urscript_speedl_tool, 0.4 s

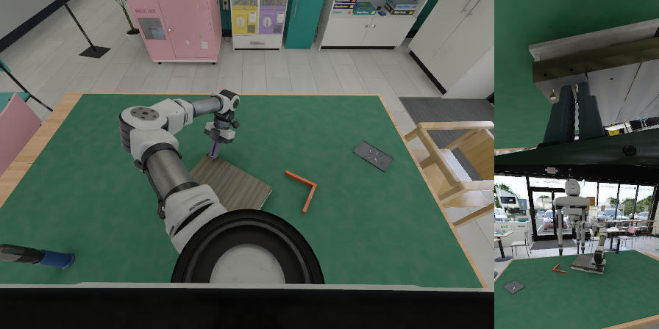R -138 644 457, -31 79 -53, 86 0 -51, 6. Base. Camera 706, 0 85 53, 100 0 0

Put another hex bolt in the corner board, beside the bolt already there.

speedl(in_tool([0.002, 0.000, 0.002, 0.00, 0.00, 0.00]), a=5)
rq_move(255)
set_base([0.000, 0.000, 0.000])
